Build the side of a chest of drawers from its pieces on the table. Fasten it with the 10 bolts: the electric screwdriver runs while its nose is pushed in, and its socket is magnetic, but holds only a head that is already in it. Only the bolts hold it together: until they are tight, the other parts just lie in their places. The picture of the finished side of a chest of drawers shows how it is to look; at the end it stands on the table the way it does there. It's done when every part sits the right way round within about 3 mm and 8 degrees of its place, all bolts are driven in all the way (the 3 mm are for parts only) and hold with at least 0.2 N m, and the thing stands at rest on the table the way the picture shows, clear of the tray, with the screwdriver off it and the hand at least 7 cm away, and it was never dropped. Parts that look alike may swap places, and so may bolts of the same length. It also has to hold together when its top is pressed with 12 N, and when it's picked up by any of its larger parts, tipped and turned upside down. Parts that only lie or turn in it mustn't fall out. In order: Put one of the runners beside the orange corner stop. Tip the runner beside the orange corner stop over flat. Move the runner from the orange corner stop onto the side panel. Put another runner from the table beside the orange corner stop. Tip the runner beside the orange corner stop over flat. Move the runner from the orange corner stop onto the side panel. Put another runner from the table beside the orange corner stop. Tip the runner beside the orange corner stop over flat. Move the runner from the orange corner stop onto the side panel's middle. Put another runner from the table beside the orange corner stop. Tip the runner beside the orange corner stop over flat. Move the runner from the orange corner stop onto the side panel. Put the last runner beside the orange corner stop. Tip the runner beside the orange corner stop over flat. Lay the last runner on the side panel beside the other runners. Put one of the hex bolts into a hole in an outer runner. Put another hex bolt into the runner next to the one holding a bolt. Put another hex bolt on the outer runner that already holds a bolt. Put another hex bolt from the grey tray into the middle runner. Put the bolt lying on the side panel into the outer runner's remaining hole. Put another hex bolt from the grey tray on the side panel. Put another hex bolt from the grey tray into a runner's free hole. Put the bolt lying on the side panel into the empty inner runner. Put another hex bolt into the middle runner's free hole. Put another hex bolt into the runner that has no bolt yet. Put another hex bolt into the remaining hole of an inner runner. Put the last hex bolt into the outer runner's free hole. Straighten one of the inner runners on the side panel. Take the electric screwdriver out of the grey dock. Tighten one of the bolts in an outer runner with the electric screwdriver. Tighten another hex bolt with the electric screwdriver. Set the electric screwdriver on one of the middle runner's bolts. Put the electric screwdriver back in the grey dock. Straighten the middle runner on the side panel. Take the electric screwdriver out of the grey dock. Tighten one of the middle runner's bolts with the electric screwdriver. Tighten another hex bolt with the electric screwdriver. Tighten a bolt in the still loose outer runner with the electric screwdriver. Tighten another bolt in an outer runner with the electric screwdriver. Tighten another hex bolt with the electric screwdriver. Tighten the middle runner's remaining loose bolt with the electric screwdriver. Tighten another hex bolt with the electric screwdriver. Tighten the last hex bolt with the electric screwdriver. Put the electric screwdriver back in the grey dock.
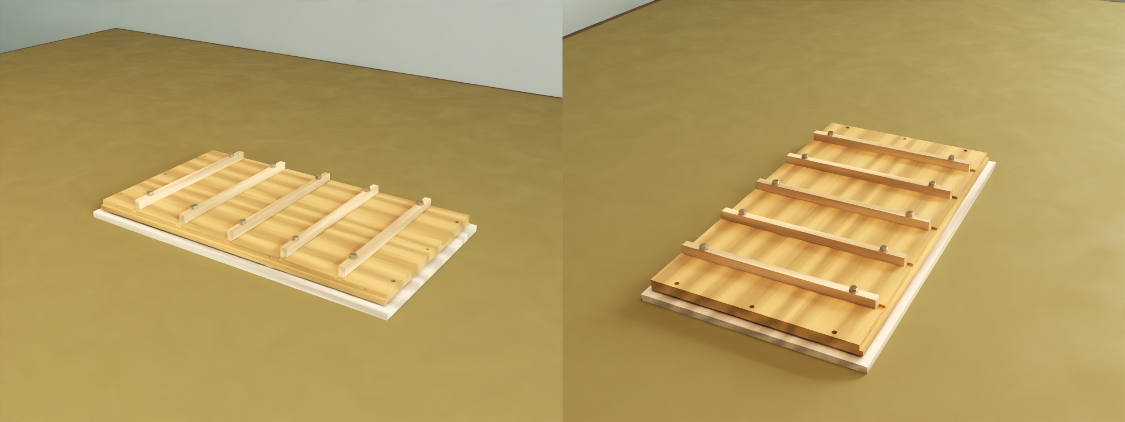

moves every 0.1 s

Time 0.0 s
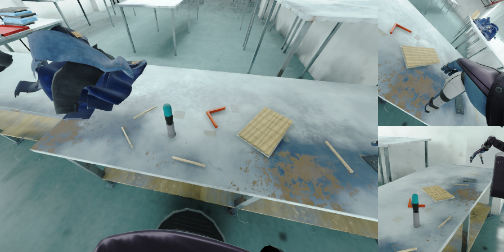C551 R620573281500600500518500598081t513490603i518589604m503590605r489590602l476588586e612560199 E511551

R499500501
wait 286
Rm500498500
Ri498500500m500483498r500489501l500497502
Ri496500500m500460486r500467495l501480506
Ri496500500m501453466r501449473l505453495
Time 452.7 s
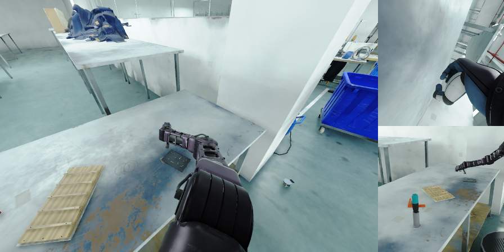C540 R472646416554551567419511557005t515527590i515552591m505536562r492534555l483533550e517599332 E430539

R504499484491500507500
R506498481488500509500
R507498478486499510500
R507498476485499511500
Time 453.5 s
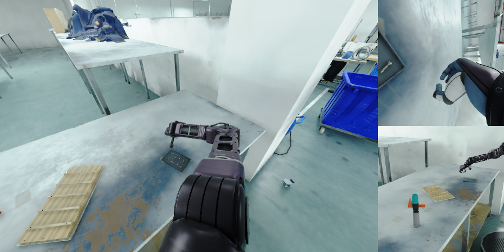C540 R477646398534585541415509552005t515527590i515552591m505536562r492534555l483533550e536585334 E430539

R508499478484500511500
R508500479484500512500
R507500478484499512500
R507499477484499511500
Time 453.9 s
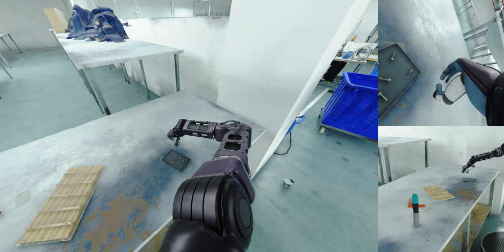C540 R480646388519596520413506549005t515527590i515552591m505536562r492534555l483533550e544582332 E430539

R507499476484500511500
R506499477484500511500
R506499477484500511500
R505500479485500511500
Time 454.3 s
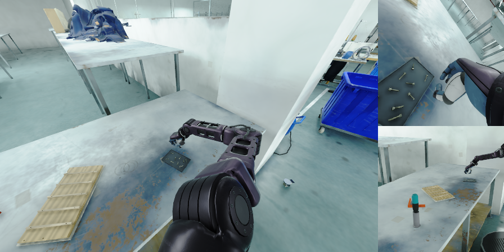C540 R482646378503600498412503548005t515527590i515552591m505536562r492534555l483533550e551584327 E430539

R505503481487499510500
R504507484489499508500
R503511488492500505500
R502515492495500503500
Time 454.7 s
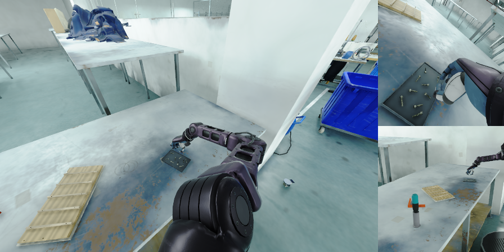C540 R483649371491598482412501547005t515527590i515552591m505536562r492534555l483533550e553589323 E430539

R501517495
R500515498e496506500
R500513498
R500510499
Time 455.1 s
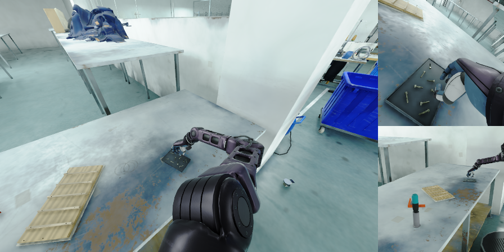C540 R484655370490597480412500547005t515527590i515552591m505536562r492534555l483533550e552592322 E430539

hold
R499501499
R499500499
hold
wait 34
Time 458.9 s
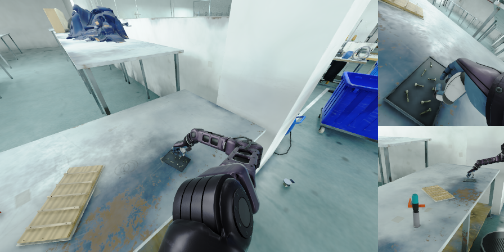C540 R484656370490597480412500547005t515527590i515552591m505536562r492534555l483533550e551593322 E430539

R498501498
R495503496
R492505494
R490506493
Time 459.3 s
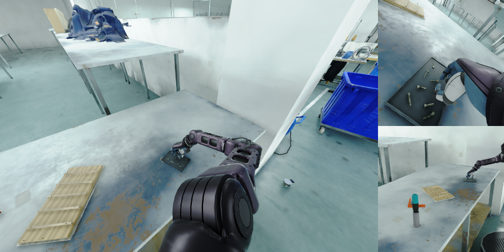C540 R482658369490597480412500547005t515527590i515552591m505536562r492534555l483533550e551594322 E430539

R491507494500499500500
R494507496
R498506498
R499505499
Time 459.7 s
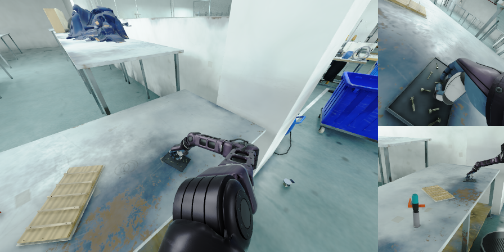C540 R480661368490597480411500546005t515527590i515552591m505536562r492534555l483533550e549595322 E430539

R499503499
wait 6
R500501499t499500501i500498501
Rt499503500i500495500
Rt500503500
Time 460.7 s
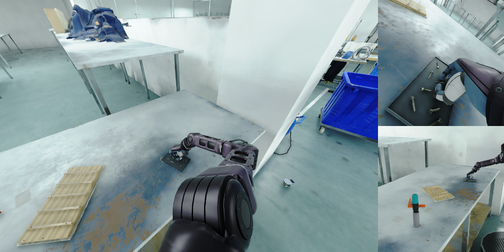C540 R480662368490597480411500546003t515528590i515550592m505536562r492534555l483533550e549596322 E430539

Rt500503500i501495500
Rt500503500i500495500
R499501499
Rt500503501i501497500
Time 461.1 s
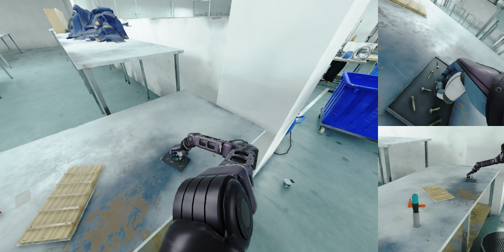C540 R480662368490597480411500546000t515532590i516544591m505536562r492534555l483533550e549596322 E430539

Rt500503501i500498500
Rt500499500
Rt500500499i500498498m500500498r500500499l500500499
Rt500501499i500497498m500500497r500500498l500500498
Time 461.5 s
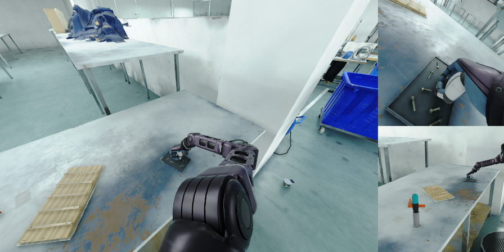C540 R480662368490597480411500546000t515532590i516544591m505536562r492534555l483533549e549596322 E430539

hold
Rm500500498r500500498l500500498
Ri500498500m500500498r500500498
hold
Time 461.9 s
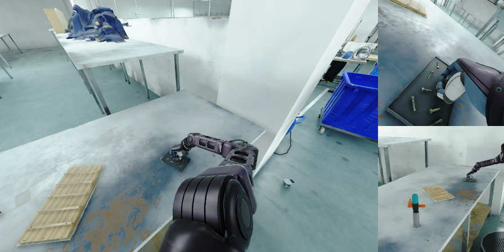C540 R480662368490597480411500546000t515532590i516543591m505536559r492534552l483533547e549596322 E430539

hold
Re496516490
R500498499
R500494499t500501500i500499500
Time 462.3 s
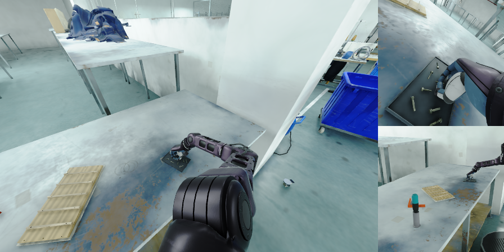C540 R480662367490597480411500546000t515532590i516543591m505536558r492534551l483533547e548600319 E430539

R499487499
R498481499t500502499m500500501
R498475499r500500501
R499470498i500498499l500500501
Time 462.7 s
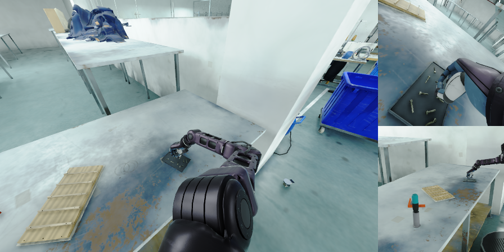C540 R480654367490598480411500546000t514532590i516543592m505536558r492534552l483533547e551596320 E430539

R499471499
R499476499
R498485500
hold
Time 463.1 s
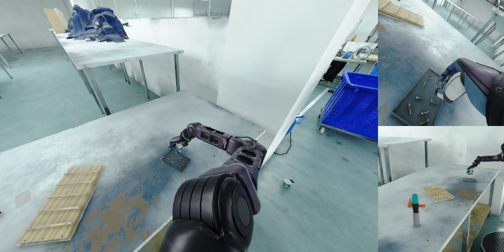C540 R480645367490598480411500546000t514532590i516543592m505536558r492534552l483533548e553592321 E430539

hold
hold
Rt501502500
hold
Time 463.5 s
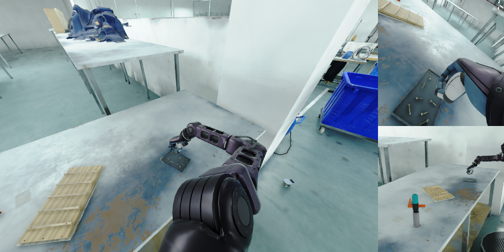C540 R480645367490597480411500546000t515532590i516543592m505536558r492534552l483533548e553592321 E430539

hold
hold
hold
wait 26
Rt500501499
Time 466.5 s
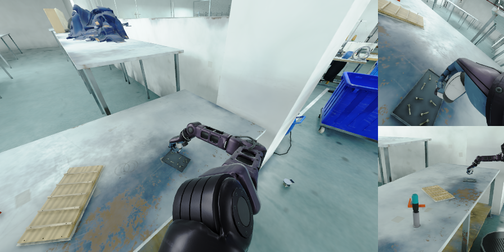C540 R480645367490597480411500546000t515532591i516543592m505536558r492534552l483533548e553592321 E430539

hold
hold
Rt500502499
hold
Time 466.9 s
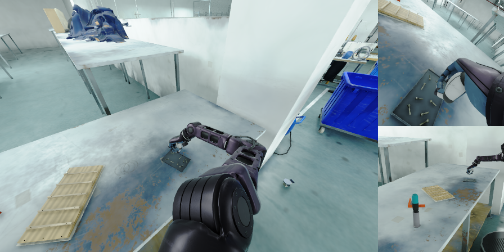C540 R480645367490597480411500546000t515532590i516543592m505536558r492534552l483533548e553592321 E430539

hold
B500500504
B500500518
R499499499 B500500536
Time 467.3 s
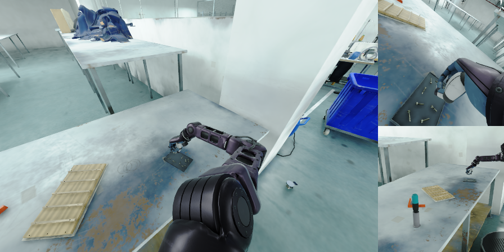C540 R480645367490597480411500546000t515532590i516543592m505536558r492534552l483533548e553592321 E430539

B501500548
B501500552
B500501546
B500501533
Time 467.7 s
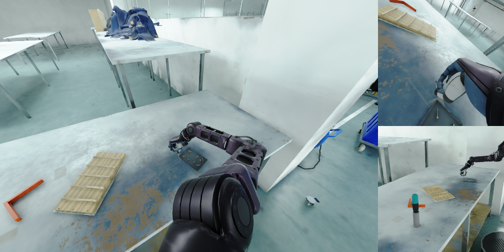C540 R480645367490597480411501546000t515532590i516543592m505536558r492534552l483533548e553592321 E430539

B500500516
B500500514
B500500529
B501500544
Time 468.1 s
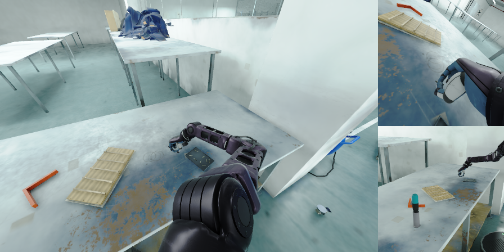C540 R480644367490597480411500546000t515532590i516543592m505536558r492534552l483533548e554592320 E430539

B501500552
B501500551
B500500540
B500500522
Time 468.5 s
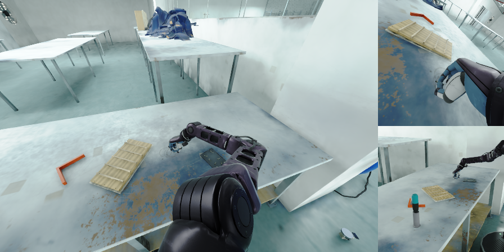C540 R480644367490597480411501546000t515532590i516543592m505536558r492534552l483533548e554592321 E430539

B500500512
B500500520
B500500537
B501500549
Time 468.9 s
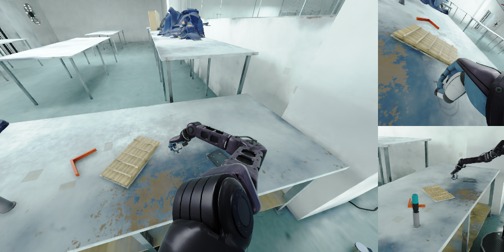C540 R480644367490597480411500546000t515532590i516543592m505536558r492534552l483533548e553592321 E430539

B501500552
B500500546
B500500532
B500500515
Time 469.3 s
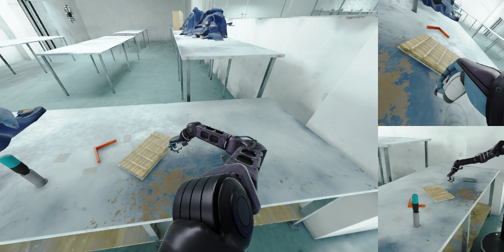C540 R480644367490597480411501546000t515532590i516543592m505536558r492534552l483533548e554592321 E430539

B500500514
B500500528
B501500544
B501500553
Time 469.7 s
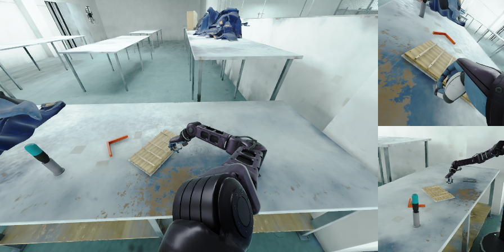C540 R480644367490597480411500546000t515532590i516543592m505536558r492534552l483533548e555592320 E430539

B501500551
B500500539
B500500522
hold
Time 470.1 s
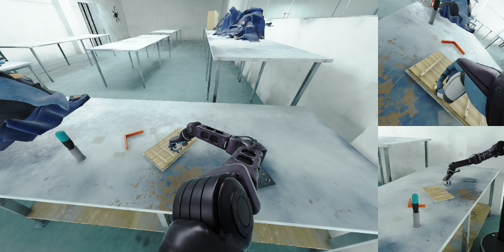C540 R480644367490597480411501546000t515532590i516543592m505536558r492534552l483533548e553592321 E430539

hold
hold
hold
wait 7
R499499500501500500500
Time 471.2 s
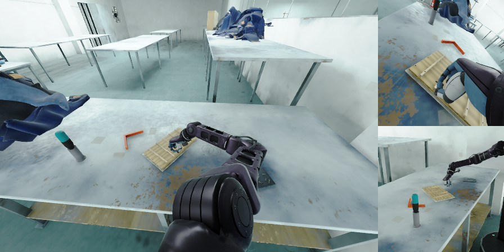C540 R480644367490597480411500546000t515532590i516543592m505536558r492534552l483533548e553592321 E430539

R498499504504498499500t500501500
R497499507507497498500m500500501
R496498511510495498500
R495498513513494497500i500499499r500500501
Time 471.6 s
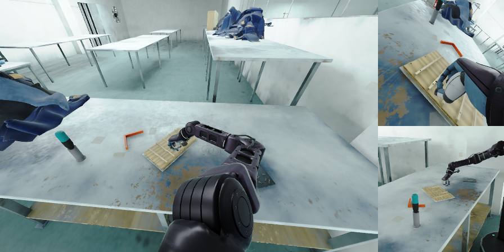C540 R479644372493599491409497541000t515532591i516543592m505536559r492534553l483533548e552592322 E430539

R494498515515494497500l500500501
R493499516516493497500m500500501
R494499517516493496500
R494500517517493496500
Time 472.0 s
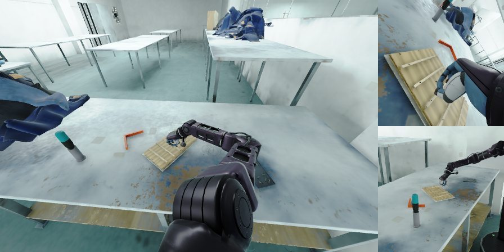C540 R477644379498599513405494531000t515532591i516543592m505536560r492534553l482533548e550591324 E430539

R494500517517493497500
R493499518517493497500
R493499518516493496500
R493500518516493496500
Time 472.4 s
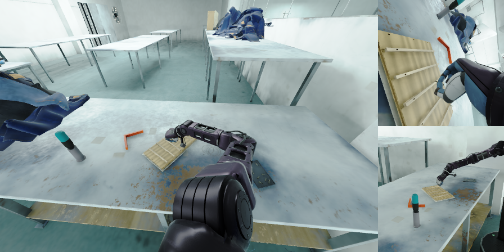C540 R474644388500593536402493519000t515532591i516543592m505536560r492534553l482533548e547590327 E430539

R493500518517492497500
R494499518517492497500
R494499518517493497500
R494499518516493496500
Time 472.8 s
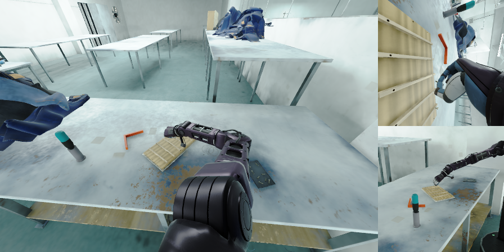C540 R471643397499582557400494507000t515532591i516543592m505536560r492534553l482533548e544590328 E430539

R495499518516493496500
R495499518517493497500
R495500518517493497500
R495500518516493497500
